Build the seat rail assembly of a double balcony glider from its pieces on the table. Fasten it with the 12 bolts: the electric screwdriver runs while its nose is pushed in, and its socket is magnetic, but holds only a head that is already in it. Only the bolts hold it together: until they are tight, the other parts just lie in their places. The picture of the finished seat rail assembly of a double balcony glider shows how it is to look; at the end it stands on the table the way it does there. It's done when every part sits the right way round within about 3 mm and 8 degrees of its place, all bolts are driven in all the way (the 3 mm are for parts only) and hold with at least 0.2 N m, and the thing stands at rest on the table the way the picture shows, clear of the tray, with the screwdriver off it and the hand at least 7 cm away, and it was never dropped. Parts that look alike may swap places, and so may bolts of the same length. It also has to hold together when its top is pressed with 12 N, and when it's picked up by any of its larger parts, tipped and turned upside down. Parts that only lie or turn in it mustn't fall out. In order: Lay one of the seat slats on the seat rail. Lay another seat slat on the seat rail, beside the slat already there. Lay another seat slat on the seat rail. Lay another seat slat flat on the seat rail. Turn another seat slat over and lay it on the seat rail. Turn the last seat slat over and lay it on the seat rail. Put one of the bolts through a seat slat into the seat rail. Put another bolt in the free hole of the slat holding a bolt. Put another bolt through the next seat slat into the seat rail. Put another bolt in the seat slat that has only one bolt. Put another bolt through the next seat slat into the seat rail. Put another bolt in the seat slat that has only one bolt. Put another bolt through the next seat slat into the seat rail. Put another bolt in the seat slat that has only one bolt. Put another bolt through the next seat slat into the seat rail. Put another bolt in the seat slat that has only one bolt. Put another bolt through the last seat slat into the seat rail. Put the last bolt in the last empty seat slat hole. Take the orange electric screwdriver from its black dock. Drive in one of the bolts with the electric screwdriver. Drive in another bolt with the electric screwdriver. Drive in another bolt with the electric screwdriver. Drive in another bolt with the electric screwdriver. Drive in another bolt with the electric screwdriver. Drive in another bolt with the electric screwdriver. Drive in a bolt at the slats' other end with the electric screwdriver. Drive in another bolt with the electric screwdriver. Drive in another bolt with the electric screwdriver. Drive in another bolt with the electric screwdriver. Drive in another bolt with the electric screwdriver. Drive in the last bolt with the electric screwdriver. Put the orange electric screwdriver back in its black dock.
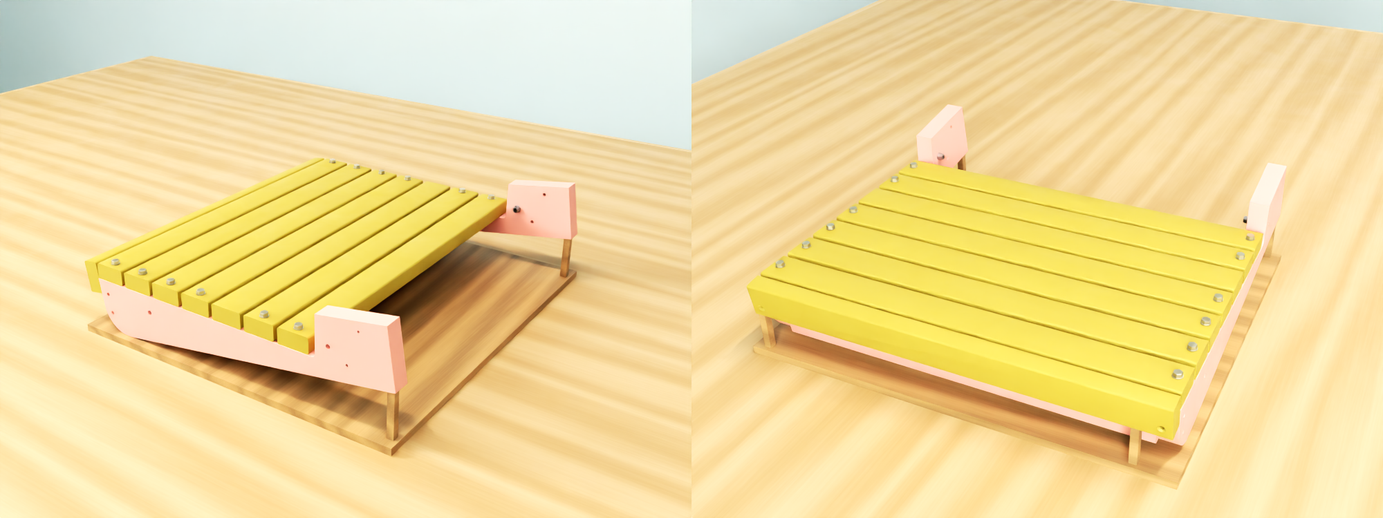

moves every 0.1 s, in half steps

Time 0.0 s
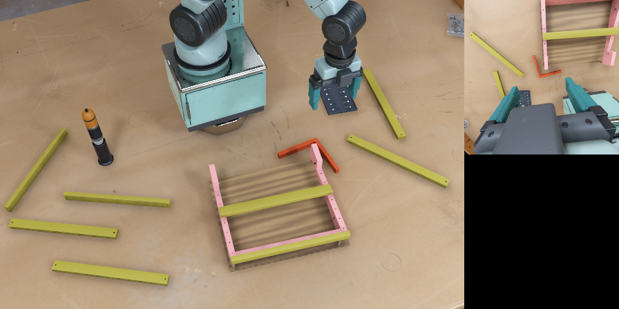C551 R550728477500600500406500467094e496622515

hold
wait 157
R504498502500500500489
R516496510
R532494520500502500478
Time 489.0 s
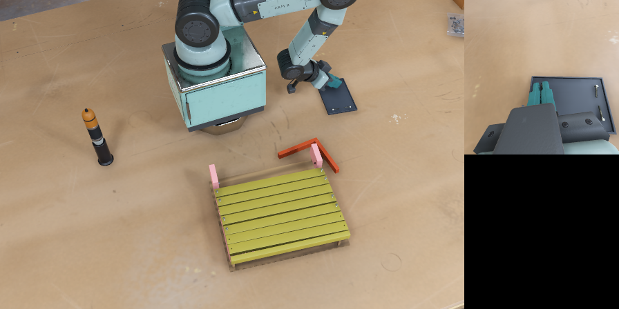C551 R572798564571564528538500407006e556684534

hold
hold
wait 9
R500486500
R502470499
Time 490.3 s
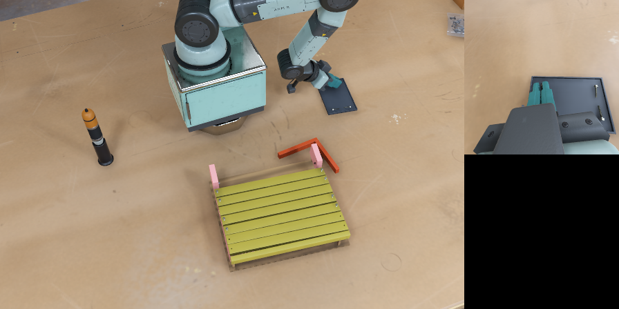C551 R572797564571564529538500407006e556683533

R505456488503506503500
R510446471505512506500
R513448450510520512500
R517456432516528516500
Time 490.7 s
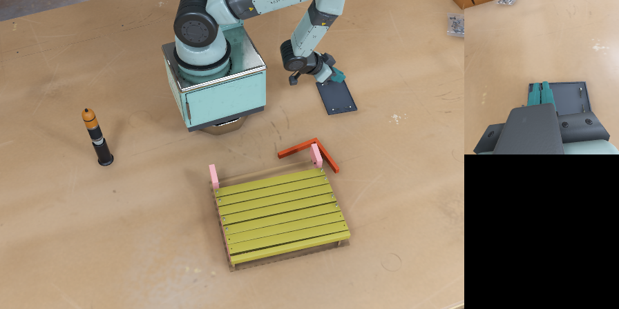C551 R574787559570567525529505405006e551670527

R516462412520534518500
R515468402520536518500
R516474396521540519500
R513480399521540519500
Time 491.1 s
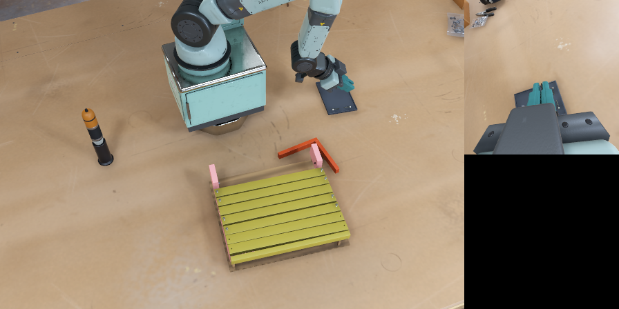C551 R578780539566573517501521402006e540658511

R506484397522540518500
R500484399524540517500
R494486396523542515500
R492490395523540515500
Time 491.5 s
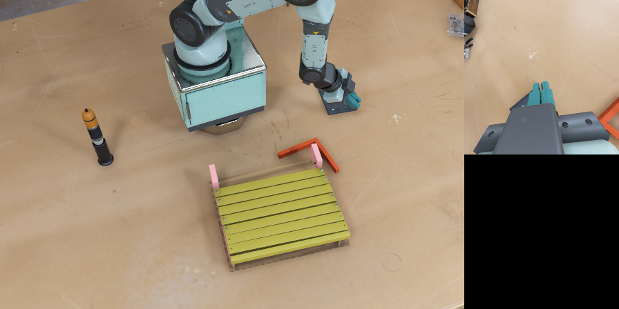C551 R578776517561578510470536412006e528652495

R485492391523542515500
R480492394524542514500
R475492401523540512500
R472492404523540512500
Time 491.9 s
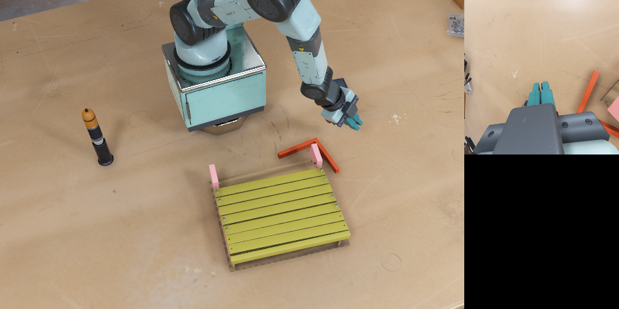C551 R574775494555583507441545433006e513650480

R467492403525542511500
R458494402525542511500
R452496404525542511500
R449496410523542509500
